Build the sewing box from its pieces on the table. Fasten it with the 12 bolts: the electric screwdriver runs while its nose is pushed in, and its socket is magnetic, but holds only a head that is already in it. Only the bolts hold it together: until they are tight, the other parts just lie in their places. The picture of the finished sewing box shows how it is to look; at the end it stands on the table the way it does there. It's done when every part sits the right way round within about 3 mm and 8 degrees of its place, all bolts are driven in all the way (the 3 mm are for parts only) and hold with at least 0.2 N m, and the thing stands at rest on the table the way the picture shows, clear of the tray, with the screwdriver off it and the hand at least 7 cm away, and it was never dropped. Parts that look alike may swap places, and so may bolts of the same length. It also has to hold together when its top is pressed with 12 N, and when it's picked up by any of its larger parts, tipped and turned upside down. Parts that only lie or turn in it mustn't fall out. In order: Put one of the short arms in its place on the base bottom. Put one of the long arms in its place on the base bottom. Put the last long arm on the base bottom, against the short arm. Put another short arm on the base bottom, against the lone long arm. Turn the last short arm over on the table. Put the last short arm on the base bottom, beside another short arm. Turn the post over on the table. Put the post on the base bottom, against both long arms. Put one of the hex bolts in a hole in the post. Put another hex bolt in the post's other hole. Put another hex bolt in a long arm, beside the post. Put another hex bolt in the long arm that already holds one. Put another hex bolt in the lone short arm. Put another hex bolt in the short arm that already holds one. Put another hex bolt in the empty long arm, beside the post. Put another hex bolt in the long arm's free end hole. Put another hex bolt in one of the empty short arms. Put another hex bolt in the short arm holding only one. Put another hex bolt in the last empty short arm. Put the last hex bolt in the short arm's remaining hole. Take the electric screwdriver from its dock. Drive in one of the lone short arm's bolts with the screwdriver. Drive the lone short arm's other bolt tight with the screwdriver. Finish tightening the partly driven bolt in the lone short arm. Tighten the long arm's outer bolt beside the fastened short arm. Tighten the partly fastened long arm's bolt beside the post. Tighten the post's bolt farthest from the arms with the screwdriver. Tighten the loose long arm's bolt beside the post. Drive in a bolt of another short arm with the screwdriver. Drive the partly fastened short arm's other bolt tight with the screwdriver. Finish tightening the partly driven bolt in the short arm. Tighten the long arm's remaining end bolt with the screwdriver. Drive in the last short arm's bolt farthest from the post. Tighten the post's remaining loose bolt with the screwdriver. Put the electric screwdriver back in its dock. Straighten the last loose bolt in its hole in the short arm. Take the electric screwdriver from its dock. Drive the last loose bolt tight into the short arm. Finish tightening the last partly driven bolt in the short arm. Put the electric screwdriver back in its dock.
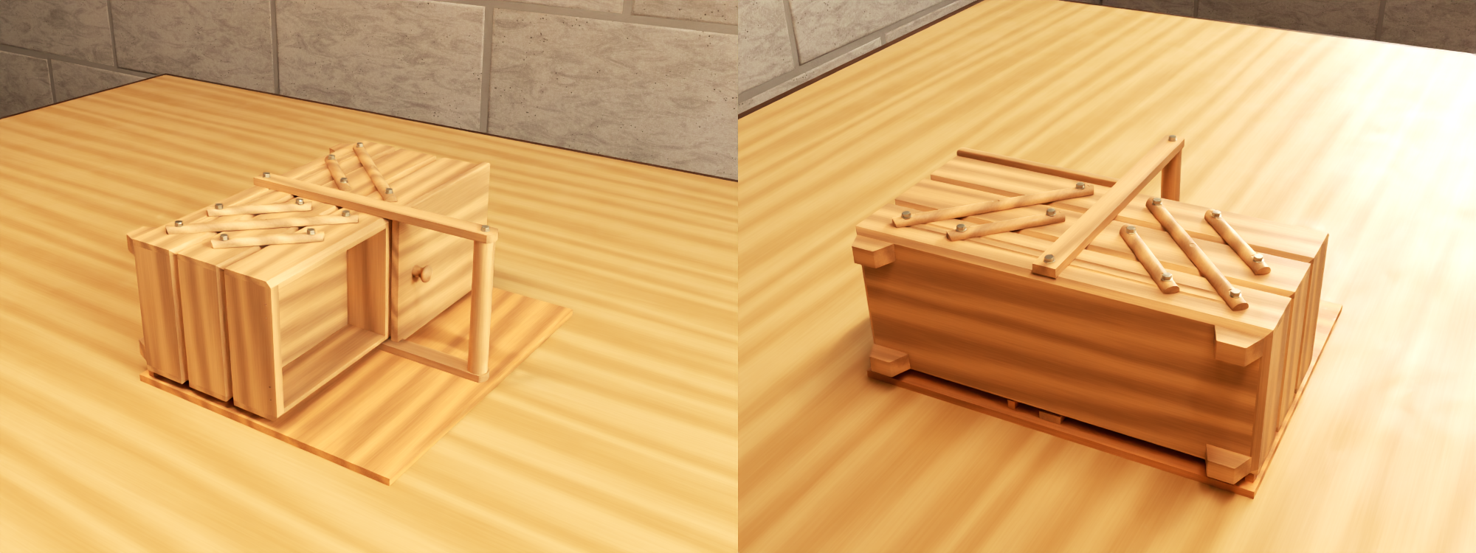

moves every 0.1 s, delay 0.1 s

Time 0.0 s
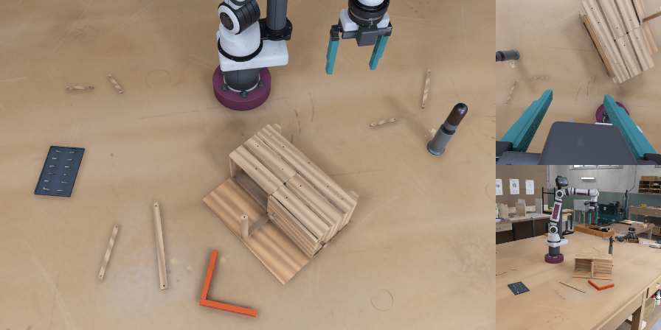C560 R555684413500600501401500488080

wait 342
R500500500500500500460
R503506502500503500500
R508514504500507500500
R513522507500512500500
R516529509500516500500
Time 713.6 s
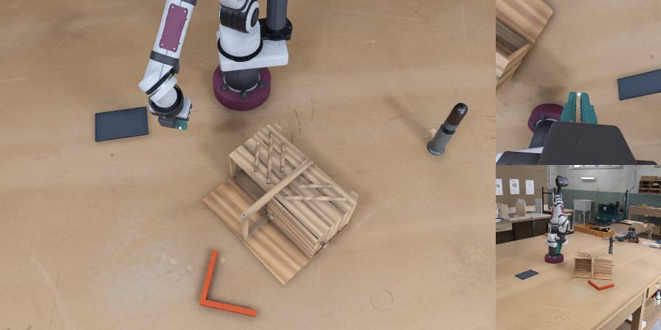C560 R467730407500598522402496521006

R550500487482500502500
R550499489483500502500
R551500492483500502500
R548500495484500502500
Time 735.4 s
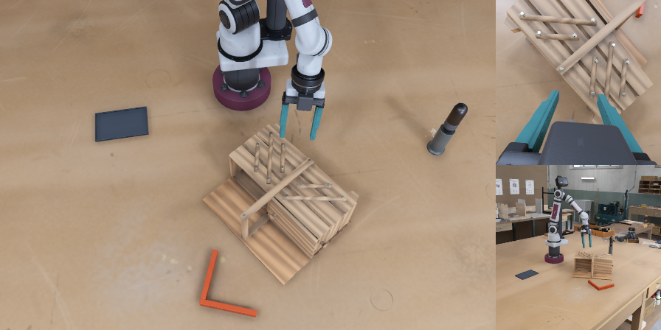C560 R536729400495596474400496504060

R555495502502490498500
R556495504501490498500
R555495505501491498500
R555495505501491498500
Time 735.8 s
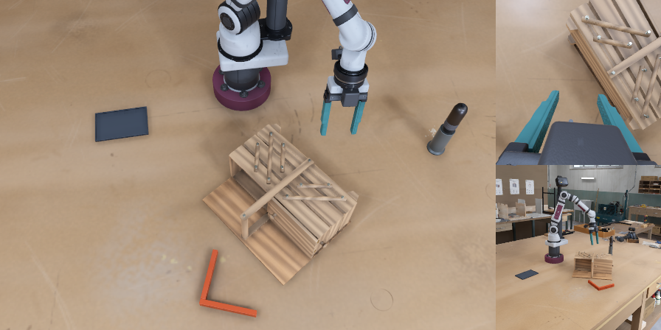C560 R557727402498597475400496492060

R555495507501490498500
R556494509501490498500
R555494510501491498500
R555495512501491498500
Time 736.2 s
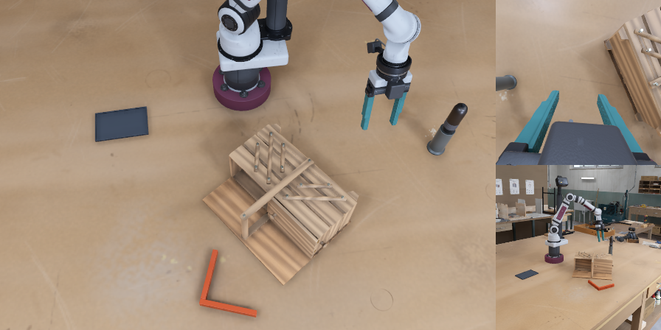C560 R583724406502597477403497477060

R554495514501491498500
R554495515501491498500
R554494516501491498500
R553495518501491498500
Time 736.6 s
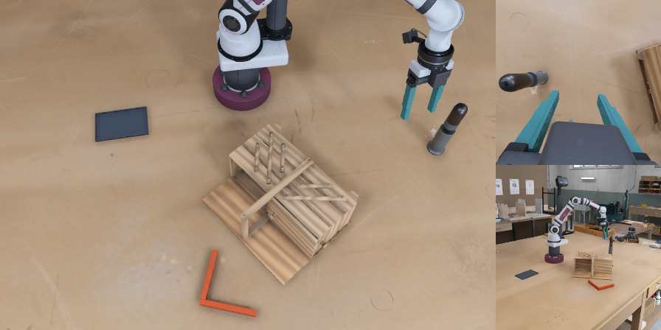C560 R606721412506598479407498464060

R551497518501491498500
R548502517501492498500
R540508514501494498500
R524516506501496498500
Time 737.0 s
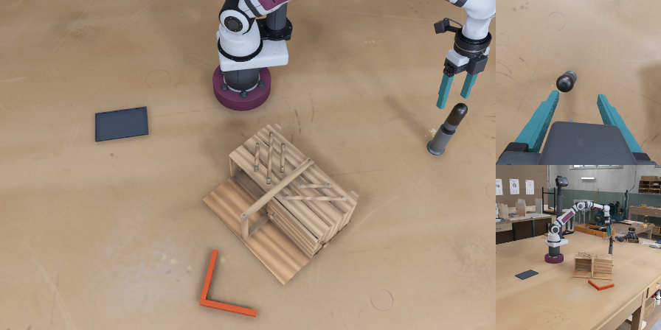C560 R624721419508598481411499455060

R511518500
R504511498
hold
hold
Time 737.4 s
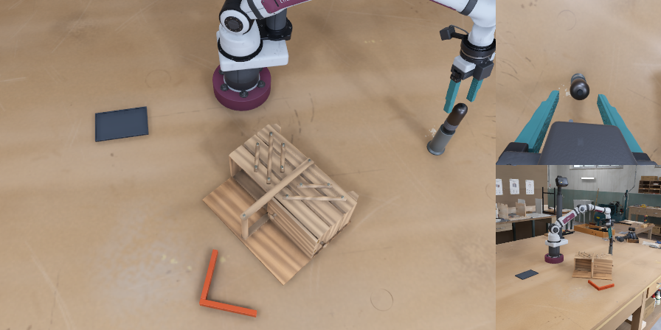C560 R628726420510598482412500453060

hold
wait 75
R501504499
R501513497
R501520496
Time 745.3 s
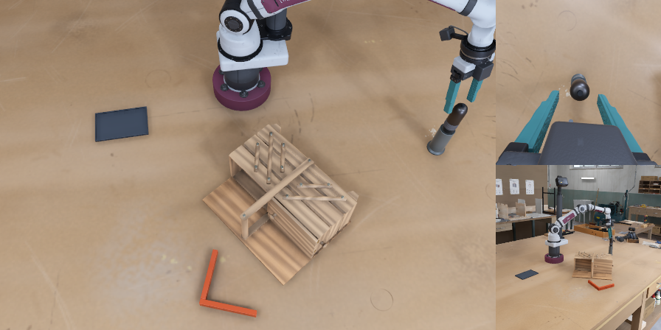C560 R629728420510598482412501453060

R502523495499499500500
R502525495
R502525496
R502522496
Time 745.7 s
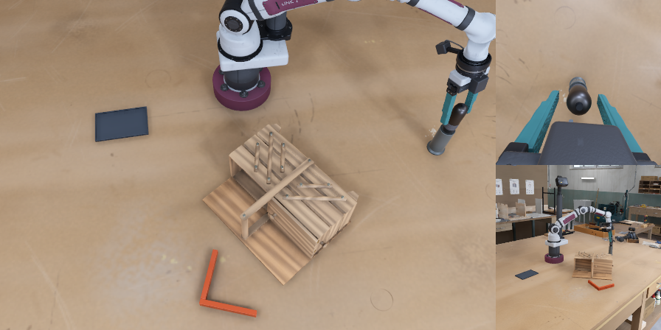C560 R629738417510598482412500452060

R502517496
R501511498
R501504499
hold
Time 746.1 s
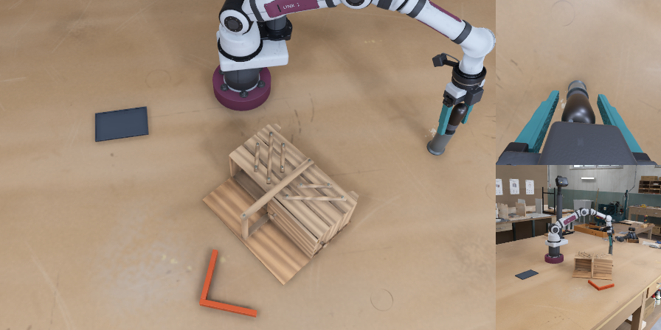C560 R630745416510598482412500452060

R500500500
R500500500500500500460
R500500500500500500460
R500500500500500500460
R500500500500500500460
